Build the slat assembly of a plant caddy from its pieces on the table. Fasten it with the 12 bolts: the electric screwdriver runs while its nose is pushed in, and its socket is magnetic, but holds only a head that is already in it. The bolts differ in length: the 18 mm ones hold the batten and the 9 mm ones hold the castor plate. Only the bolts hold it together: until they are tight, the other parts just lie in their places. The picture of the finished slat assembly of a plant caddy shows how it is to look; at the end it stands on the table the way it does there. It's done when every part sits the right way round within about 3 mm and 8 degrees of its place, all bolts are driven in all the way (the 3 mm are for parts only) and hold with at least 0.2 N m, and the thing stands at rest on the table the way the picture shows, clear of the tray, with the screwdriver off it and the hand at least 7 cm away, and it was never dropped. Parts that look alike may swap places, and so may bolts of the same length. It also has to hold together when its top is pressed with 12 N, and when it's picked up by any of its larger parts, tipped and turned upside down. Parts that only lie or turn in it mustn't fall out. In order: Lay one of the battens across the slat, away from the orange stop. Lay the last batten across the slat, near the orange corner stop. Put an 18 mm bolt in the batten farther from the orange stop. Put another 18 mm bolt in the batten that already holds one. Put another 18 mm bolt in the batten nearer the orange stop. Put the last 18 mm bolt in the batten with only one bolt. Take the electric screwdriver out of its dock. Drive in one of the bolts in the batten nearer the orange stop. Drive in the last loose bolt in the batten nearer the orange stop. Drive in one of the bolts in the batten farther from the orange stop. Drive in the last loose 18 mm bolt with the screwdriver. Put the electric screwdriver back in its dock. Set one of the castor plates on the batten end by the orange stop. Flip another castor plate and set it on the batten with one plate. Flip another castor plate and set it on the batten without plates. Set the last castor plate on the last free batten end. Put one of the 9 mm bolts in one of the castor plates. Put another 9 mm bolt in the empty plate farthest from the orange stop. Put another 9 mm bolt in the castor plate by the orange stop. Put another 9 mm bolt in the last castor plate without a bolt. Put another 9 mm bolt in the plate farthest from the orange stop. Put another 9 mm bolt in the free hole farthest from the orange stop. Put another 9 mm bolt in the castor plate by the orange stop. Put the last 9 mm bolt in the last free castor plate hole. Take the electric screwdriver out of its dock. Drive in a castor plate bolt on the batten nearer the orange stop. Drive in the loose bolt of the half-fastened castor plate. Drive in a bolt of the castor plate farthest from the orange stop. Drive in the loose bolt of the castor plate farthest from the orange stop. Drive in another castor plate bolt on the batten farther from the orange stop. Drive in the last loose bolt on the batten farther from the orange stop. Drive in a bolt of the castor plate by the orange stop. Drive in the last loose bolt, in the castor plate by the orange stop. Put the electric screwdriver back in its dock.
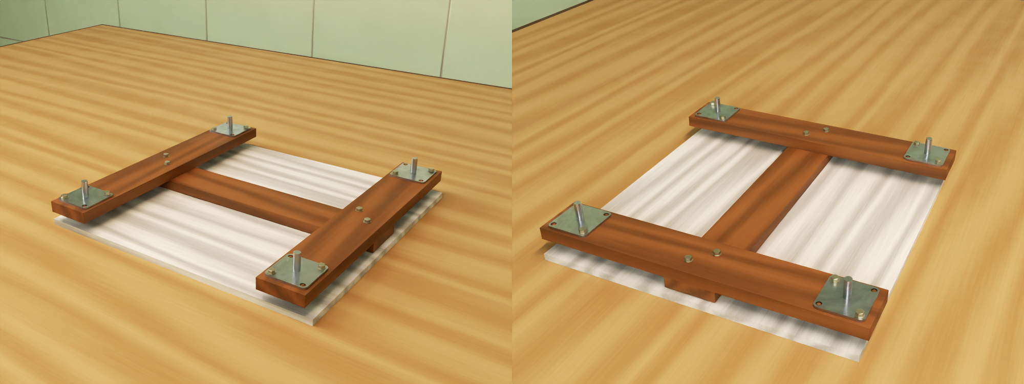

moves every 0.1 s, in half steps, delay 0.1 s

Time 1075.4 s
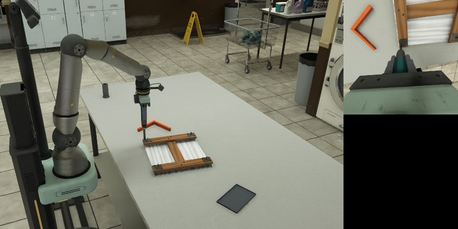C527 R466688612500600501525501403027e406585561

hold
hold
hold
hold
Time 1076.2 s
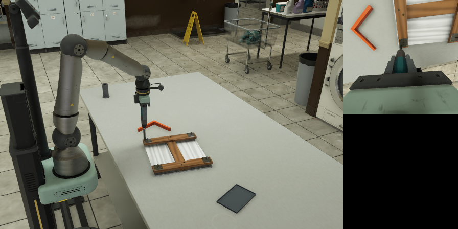C527 R466688612500600501525501403027e406585561

hold
hold
hold
hold
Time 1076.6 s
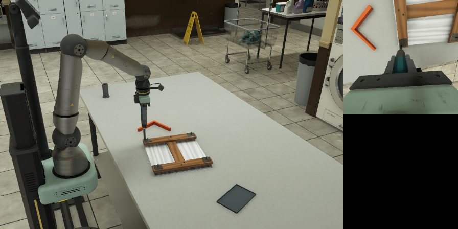C527 R466688612500600501525501403027e406585561

hold
hold
hold
hold
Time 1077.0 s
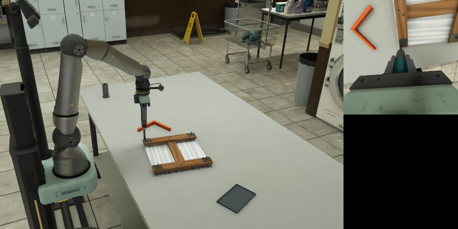C527 R466688612500600501525501403027e406585561

hold
hold
hold
hold
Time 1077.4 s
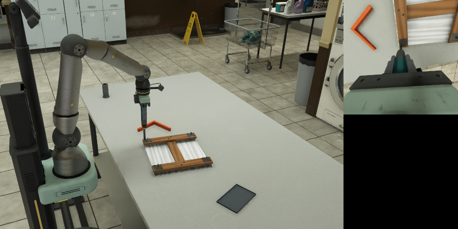C527 R466688612500600501525501403027e406585561

hold
hold
hold
hold
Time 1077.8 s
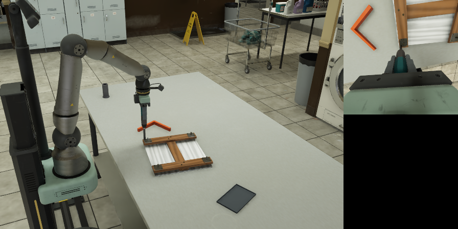C527 R466688612500600501525501403027e406585561

hold
hold
hold
hold
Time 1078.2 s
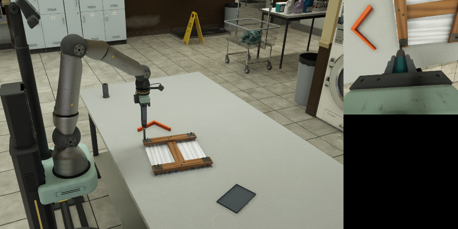C527 R466688612500600501525501403027e406585561

hold
hold
hold
hold
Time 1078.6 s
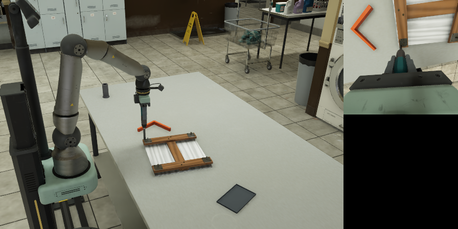C527 R466688612500600501525501403027e406585561

hold
hold
hold
hold
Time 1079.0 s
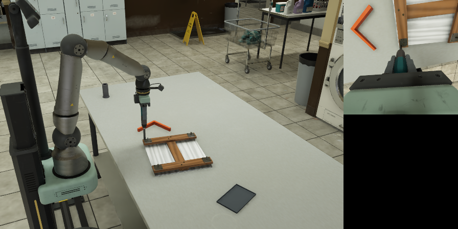C527 R466688612500600501525501403027e406585561

hold
hold
hold
hold
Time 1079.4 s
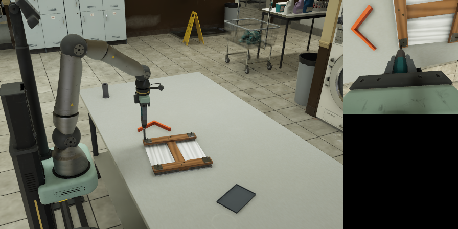C527 R466688612500600501525501403027e406585561

hold
hold
hold
hold
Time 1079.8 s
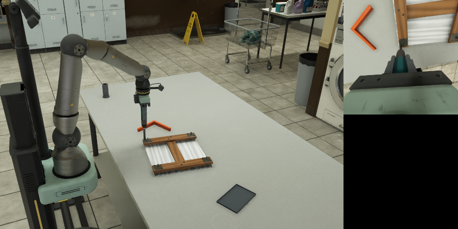C527 R466688612500600501525501403027e406585561

hold
hold
hold
hold
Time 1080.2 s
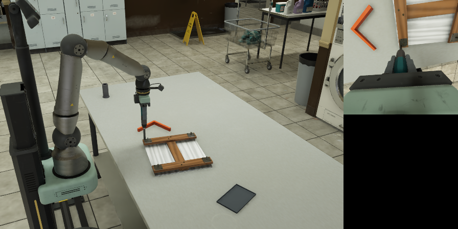C527 R466688612500600501525501403027e406585561

hold
hold
hold
hold
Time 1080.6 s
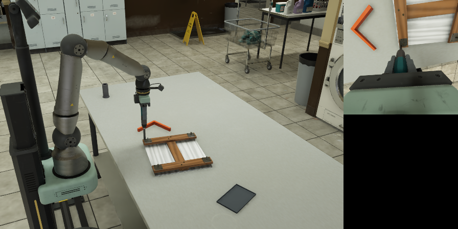C527 R466688612500600501525501403027e406585561

hold
hold
hold
R499506503499500498500
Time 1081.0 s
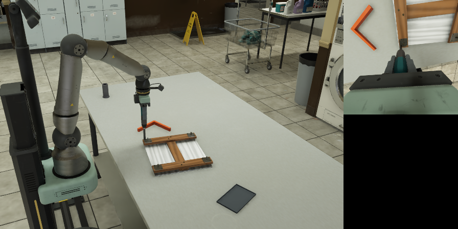C527 R466688612500600501525501403027e406585561

R498502505496500497500
R498500513489500497500
R494502523481500494500
R493506533474500493500
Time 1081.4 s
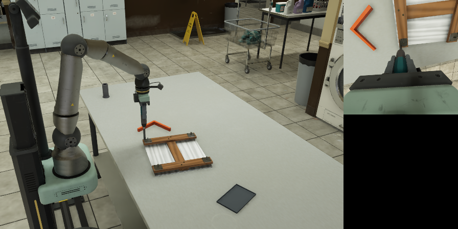C527 R466687614502600494525494403027e408586564

R492508536469500494500
R492510536471500493500
R492512532473498492500
R493512526478498493500
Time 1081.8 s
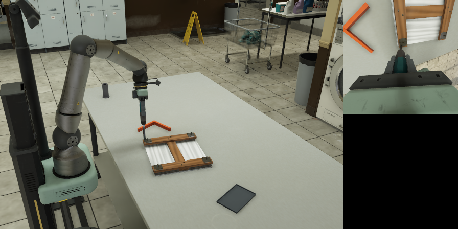C527 R464688622508595471524470408027e414590576

R496508518486500496500
R497504511
R497498506
R495472507503500501500
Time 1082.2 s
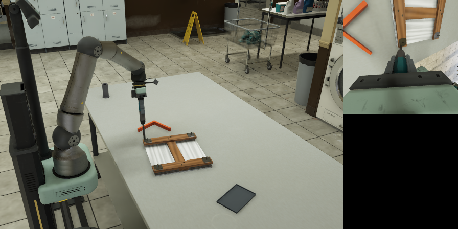C527 R463690625510592461523460411027e416592580

R496440509
R493428513
R487434523503500501500
R480442531505500502500
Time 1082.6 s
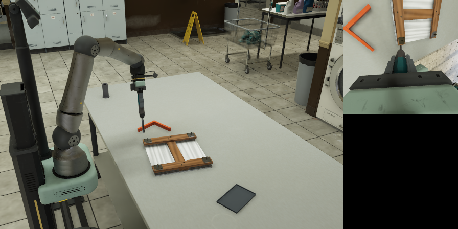C527 R461677628510592463523462411027e412590577

R475448538508500502500
R471456547510500502500
R465464553511500503500
R460472557511500503500
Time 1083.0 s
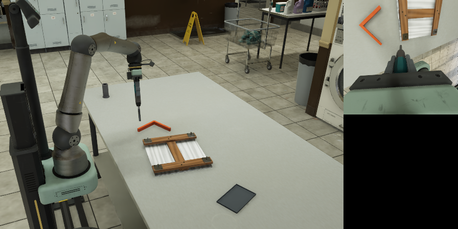C527 R455667637508595469524468408027e410590578

R458478561514500504500
R455486565515500503500
R453492566515500503500
R452496568514500504500
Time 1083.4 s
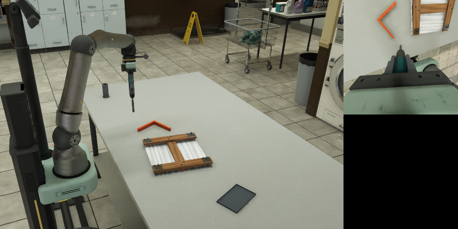C527 R447662650506597478524477406027e410591580

R454496567515500503500
R458498565515500503500
R459498564514500504500
R464500560514500504500
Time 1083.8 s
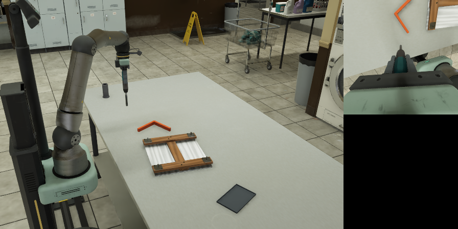C527 R435662666503599490525490404027e410593587

R464500551513500502500
R468500542511500503500
R474504536508500502500
R483506527505500502500
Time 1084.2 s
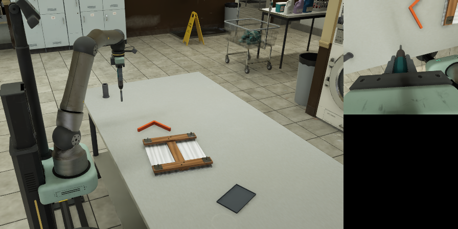C527 R428662677500600499525499403027e409595591

R487506518504500500500
R494504510503500501500
hold
hold
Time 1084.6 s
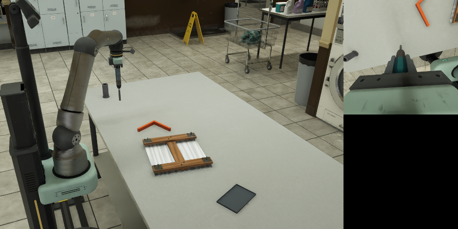C527 R426664681500600501525501403027e409596592

hold
hold
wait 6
B499505500
B499514500
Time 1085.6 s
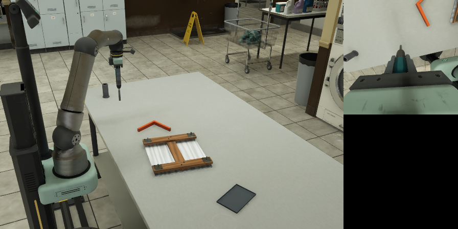C527 R425664681499600502525502403027e409596593

B500525500
B499535500
B498544499
B499552499
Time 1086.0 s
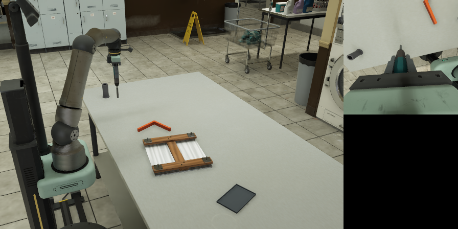C527 R419664695500600502525502403027e403596606

B499557500
B498561500
B498564499
B498565499
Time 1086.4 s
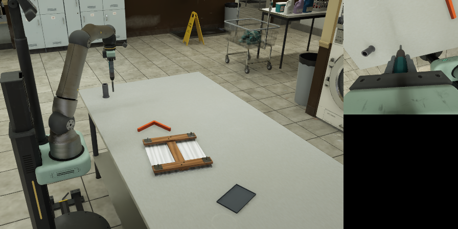C527 R409664716500600501525502403027e395596624

B498564500
B498561500
B498557499
B498551499
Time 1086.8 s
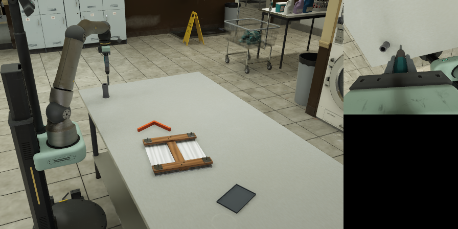C527 R398664742500600501525501403027e383596650

B499543500
B499534500
B499525500
B500515500
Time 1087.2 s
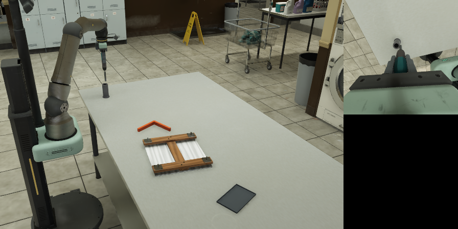C527 R390664759500600501524501403027e373596670

hold
hold
hold
hold
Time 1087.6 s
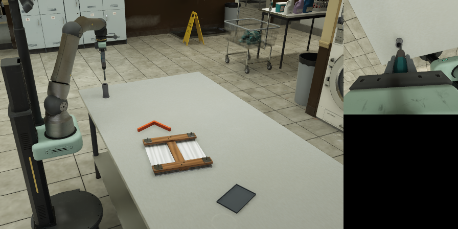C527 R389664760500600501524502403027e373596671

hold
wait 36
R500500500
R495518507
R490542515
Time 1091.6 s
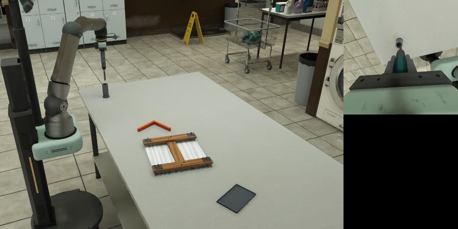C527 R389664760500600502524502403027e373596671

R490560512
R495568503
R498568501
R501562502
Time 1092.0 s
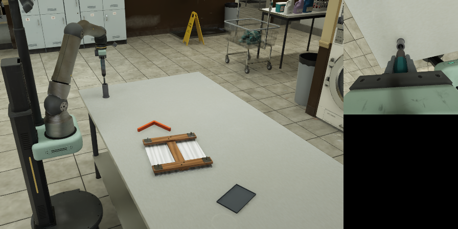C527 R388680762500600501524501403027e374598676

R501548502
R500536500
R499526498
R500522500
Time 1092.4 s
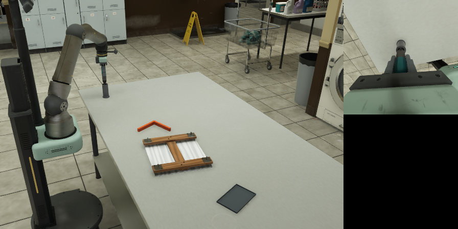C527 R388690763500600501524501403027e375600678

R500520500
R502516499
R501508497
hold
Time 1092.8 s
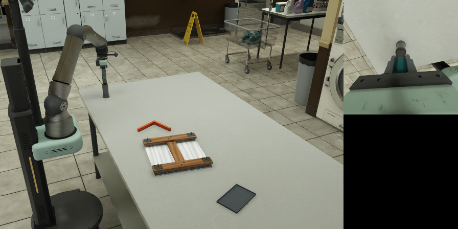C527 R388693763500600501524501403027e375601679

hold
hold
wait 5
R500500500498500501525
hold
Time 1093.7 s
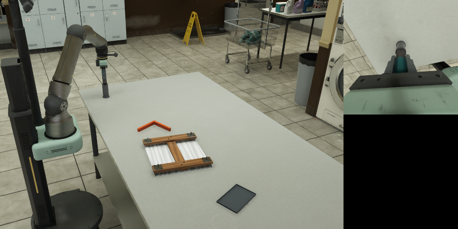C527 R388693762500600501524501403045e375601679

hold
hold
hold
R500484500
R498458501
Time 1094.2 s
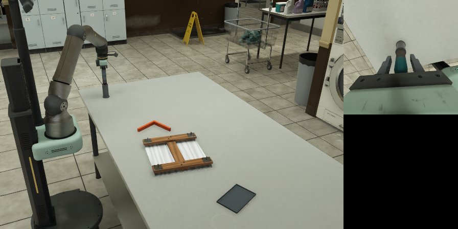C527 R388693762499600501524501403052e375601679

R498432501
R500414500
R500414500
R500426500
